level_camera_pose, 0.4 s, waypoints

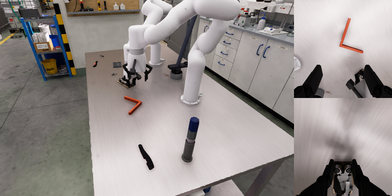R -116 606 1093, 0 100 0, -75 0 -66, 41. L -54 454 879, 0 100 0, -98 0 21, 89. Camera 645, 0 56 83, 100 0 0
R471651523500600500425500434041 L487613470500600500402500521089

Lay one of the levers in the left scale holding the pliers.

R471651523499600500425500434056
